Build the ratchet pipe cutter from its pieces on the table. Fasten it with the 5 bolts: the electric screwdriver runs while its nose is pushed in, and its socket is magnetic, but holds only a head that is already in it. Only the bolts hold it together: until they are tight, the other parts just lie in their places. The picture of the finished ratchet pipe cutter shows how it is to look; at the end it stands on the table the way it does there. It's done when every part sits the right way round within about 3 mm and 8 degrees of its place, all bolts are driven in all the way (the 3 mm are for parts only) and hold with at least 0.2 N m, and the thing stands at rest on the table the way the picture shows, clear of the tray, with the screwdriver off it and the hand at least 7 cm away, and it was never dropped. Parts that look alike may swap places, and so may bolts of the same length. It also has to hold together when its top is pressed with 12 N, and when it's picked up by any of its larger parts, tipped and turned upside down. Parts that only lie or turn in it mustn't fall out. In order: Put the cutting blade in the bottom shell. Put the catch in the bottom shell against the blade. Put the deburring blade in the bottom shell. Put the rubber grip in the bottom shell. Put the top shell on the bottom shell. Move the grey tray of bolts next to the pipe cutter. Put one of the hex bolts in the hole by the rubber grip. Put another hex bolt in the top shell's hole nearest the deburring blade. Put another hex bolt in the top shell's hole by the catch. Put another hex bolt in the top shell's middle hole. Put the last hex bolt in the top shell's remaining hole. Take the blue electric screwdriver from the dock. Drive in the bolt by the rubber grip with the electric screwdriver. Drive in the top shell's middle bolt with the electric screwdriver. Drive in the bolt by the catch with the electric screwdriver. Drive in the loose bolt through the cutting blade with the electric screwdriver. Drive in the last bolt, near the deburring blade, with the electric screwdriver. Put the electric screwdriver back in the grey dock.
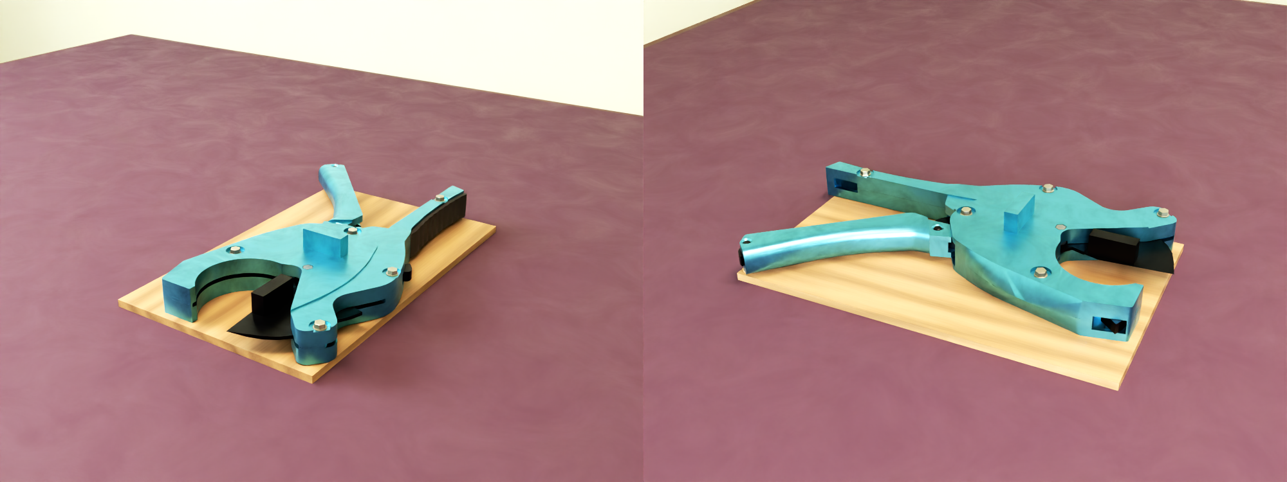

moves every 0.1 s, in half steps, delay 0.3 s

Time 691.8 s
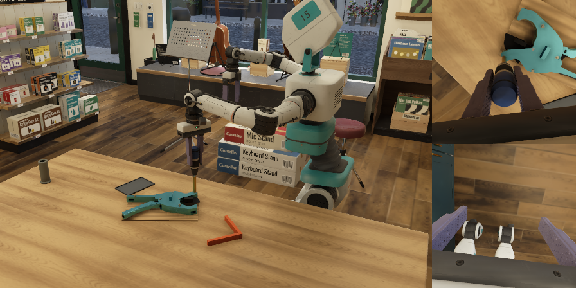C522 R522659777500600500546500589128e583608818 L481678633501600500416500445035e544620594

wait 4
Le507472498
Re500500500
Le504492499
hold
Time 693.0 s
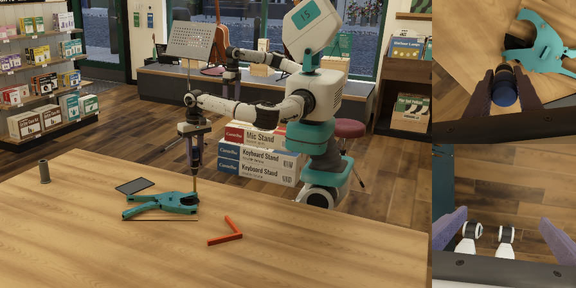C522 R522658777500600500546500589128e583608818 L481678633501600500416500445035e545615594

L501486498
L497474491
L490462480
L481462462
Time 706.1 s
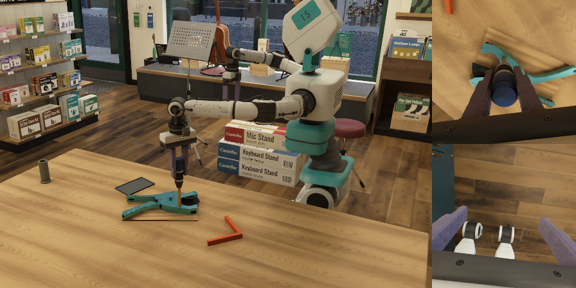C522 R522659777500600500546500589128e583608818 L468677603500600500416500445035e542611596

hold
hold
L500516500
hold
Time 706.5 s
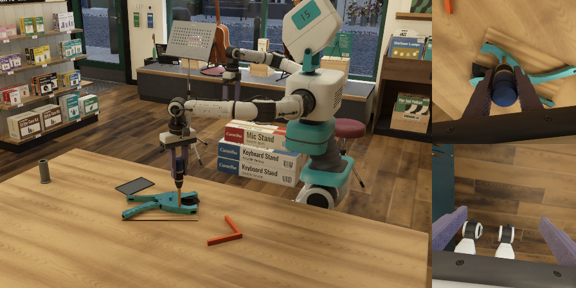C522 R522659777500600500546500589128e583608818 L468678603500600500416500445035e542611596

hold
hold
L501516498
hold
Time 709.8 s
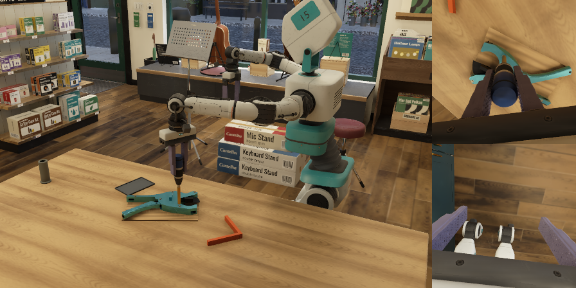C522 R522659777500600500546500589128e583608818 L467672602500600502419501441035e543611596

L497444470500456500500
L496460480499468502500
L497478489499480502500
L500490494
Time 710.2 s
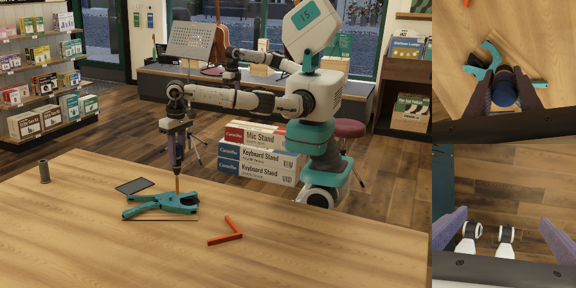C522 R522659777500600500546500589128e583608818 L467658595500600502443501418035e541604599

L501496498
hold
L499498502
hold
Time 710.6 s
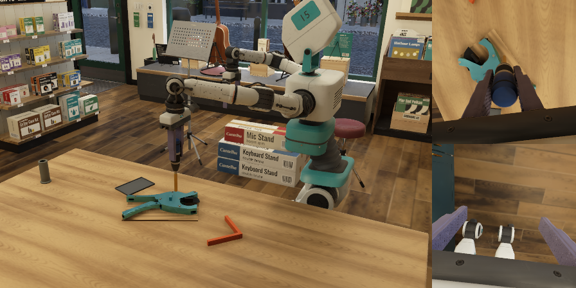C522 R522659777500600500546500589128e583608818 L466654592499600502454501411035e540601601

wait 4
B502500500
B507500500
B513500500
B520500500
B527500501
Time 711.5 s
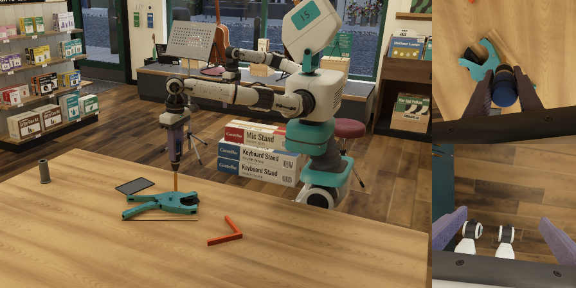C522 R522659777500600500546500589128e583608818 L466654593499600502454501411035e540601601

L501498498 B533500501
B538500501
B544500501
L499498502 B549500501
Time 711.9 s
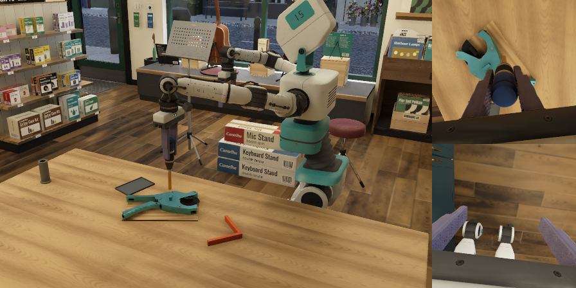C522 R515658781500600500546500589128e575608822 L459654596499600502454501411035e533601604

B554500501
B558500501
B561500501
B565500501
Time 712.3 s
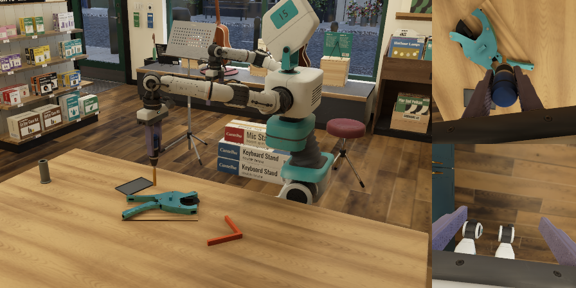C522 R498659789500600500546500589128e558608830 L443654604499600502454501411035e517601612

B568500501
R498500499 B570500501
B571500501
L503498499 B572500501
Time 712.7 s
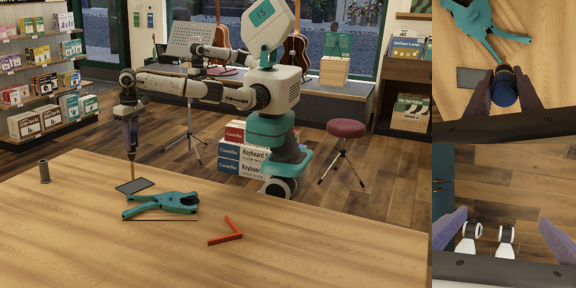C522 R474659801500600500546500589128e534608842 L419654615499600502455501411035e493601624

B573500501
B572500502
B571500502
R501500498 B570500501
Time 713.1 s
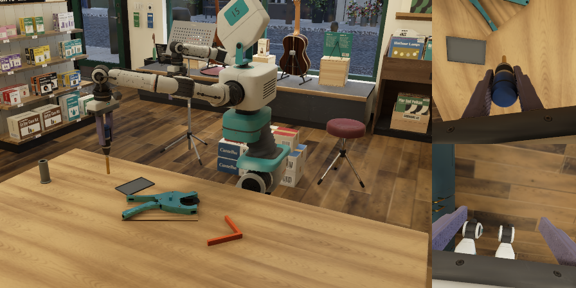C522 R445659814500600500545500589128e506608855 L392654629499600501455501411035e466601638

B568500501
B565500501
R502500501 B562500501
B558501501
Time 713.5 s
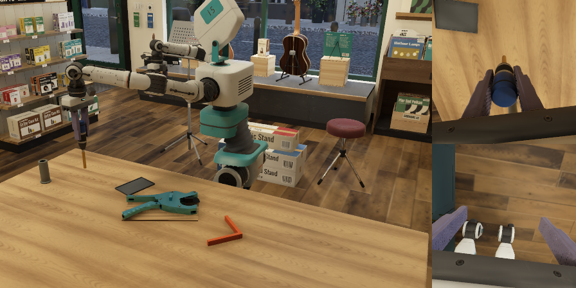C522 R417658827500600500545500589128e477608869 L364654642499600502455501411035e438601651

B554501501
B550500501
B544500501
R501500503 L501496503 B539500501
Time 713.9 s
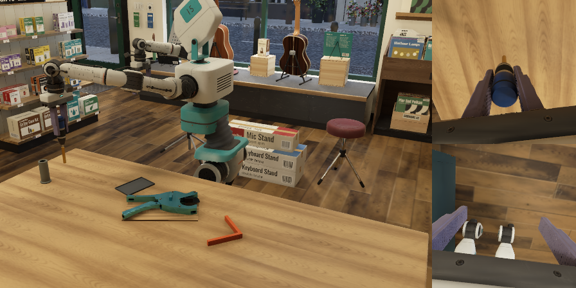C522 R392659839500600500545500590128e452608881 L340654654499600501456501410035e414601663

B533500501
R502498501 L499498502 B527500500
B520500500
L500496500500500500500 B514500500
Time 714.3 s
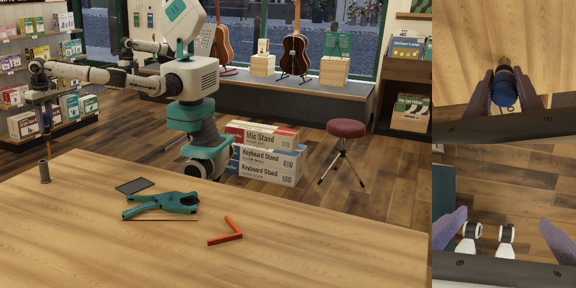C522 R374659847500600500544500590128e434608889 L322654662499600501456501410035e397601671

B507500500
R502500501
hold
hold
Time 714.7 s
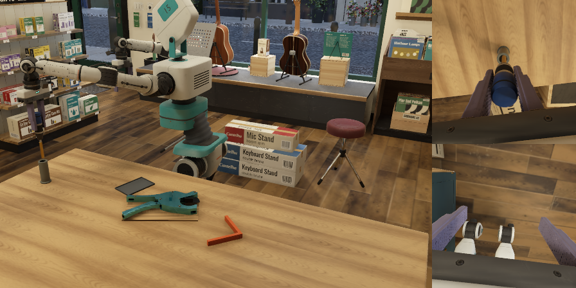C522 R366659852500600500544500590128e426608894 L314655666499600501456501410035e388601676

hold
hold
hold
hold
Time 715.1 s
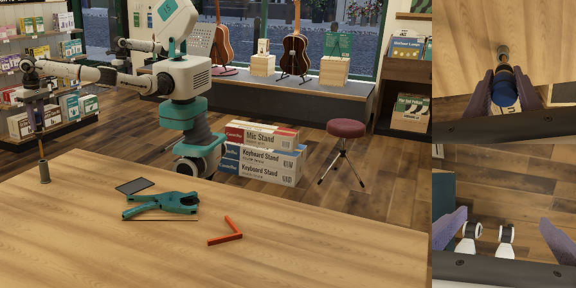C522 R366659852500600500544500590128e426608894 L313654666499600501456501410035e387601676

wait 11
L499498502
L498500506
L498512508498502499500
L496524507
L499540504
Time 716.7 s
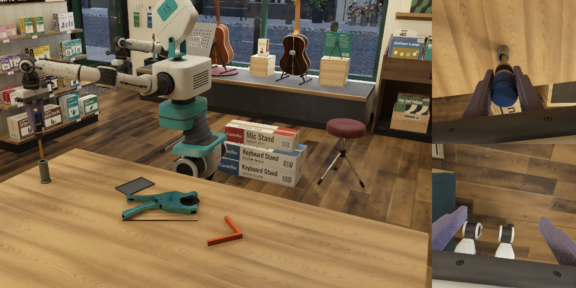C522 R365659852500600500544500590128e425608894 L313655666499600501456501410035e387601676

L501552504
L501556503
L502556501
L502554501
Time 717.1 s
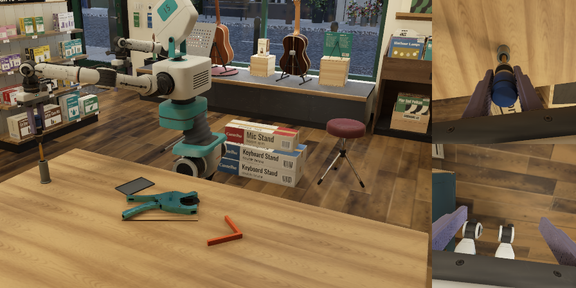C522 R365659852500600500544500590128e425608894 L313660668500600500455500411035e387603675

L502552501
L503546499
L503538499
L502526501
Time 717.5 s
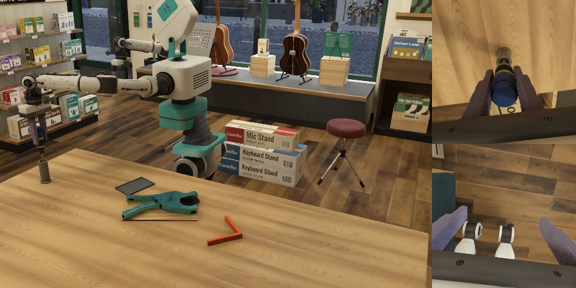C522 R365659852500600500544500590128e425608894 L313673668500600501455500411035e388609673

L500518500
L498516499
L498518499503500499500
hold
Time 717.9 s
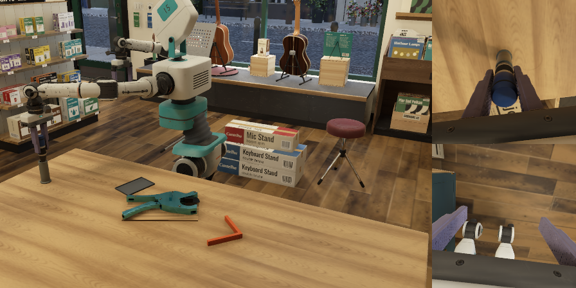C522 R365659852500600500544500590128e425608894 L313681668500600500455500411035e389613671

hold
hold
hold
hold
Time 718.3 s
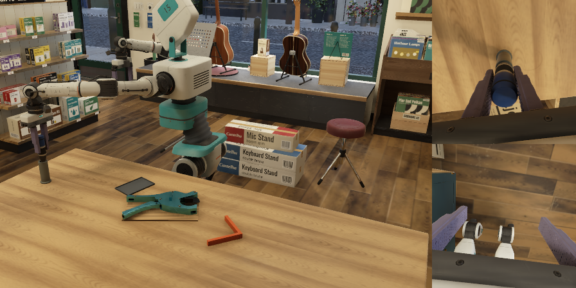C522 R366659852500600500544500590128e425608894 L313681668500600500455500411035e388612672

hold
L498520499502500501521
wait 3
L498516499
hold
hold
L498494499
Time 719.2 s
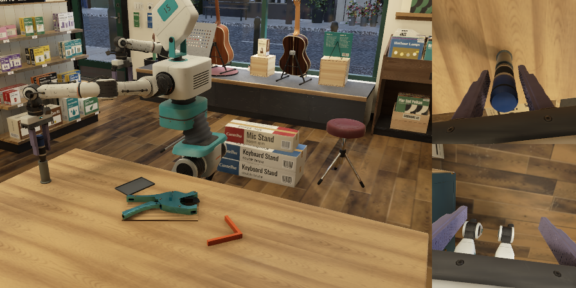C522 R365659852500600500544500590128e425608894 L313684668500600501455501411056e388613672

L500484500
L502466501
L500452500
L498440499
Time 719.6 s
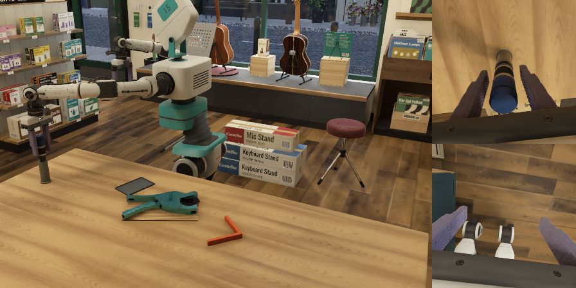C522 R365659852500600500544500590128e425608894 L313683668500600501455501411056e388613672

L497434501
L497436501
L499442502
L500458500
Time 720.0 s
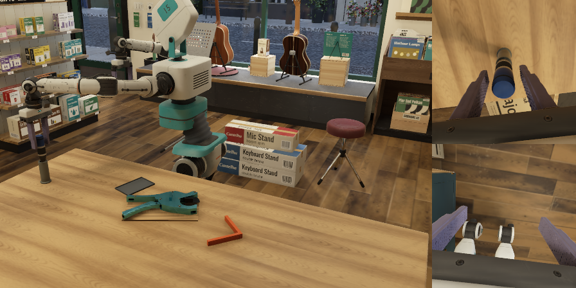C522 R365659852500600500544500590128e425608894 L313674668500600501455501411056e388609673

L502474501
L502488501
hold
hold
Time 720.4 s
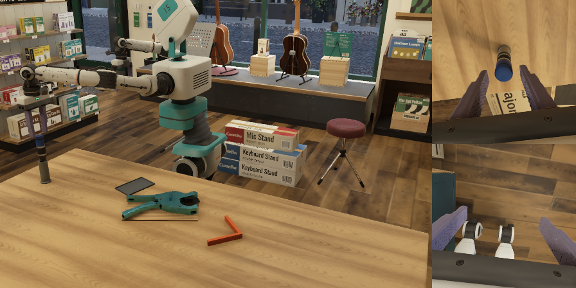C522 R365659852500600500544500590128e425608894 L312661668500600501455501411056e387603675

hold
hold
hold
hold
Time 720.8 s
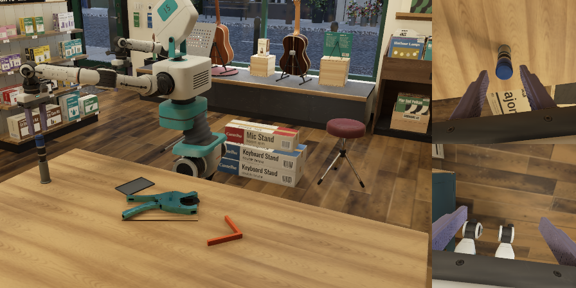C522 R365659852500600500544500590128e425608894 L313660668500600501455501411056e387603676

hold
hold
hold
hold
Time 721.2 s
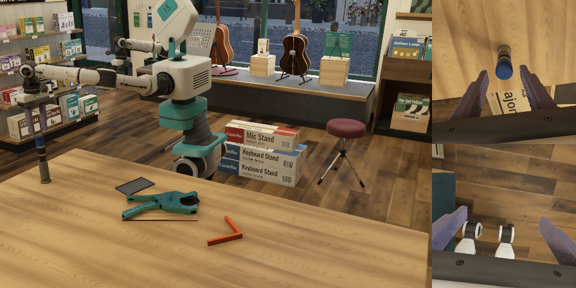C522 R365659852500600500544500590128e425608894 L313660668500600501455501411056e387603676

hold
hold
hold
hold
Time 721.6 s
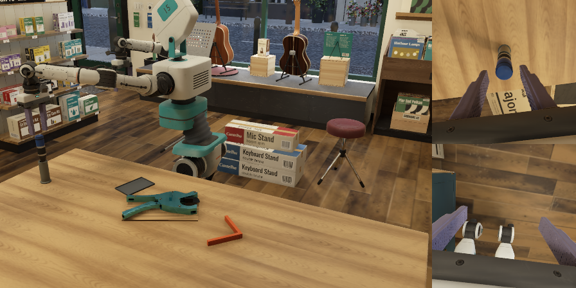C522 R365659852500600500544500590128e425608894 L313660668500600501455501411056e387603676

done
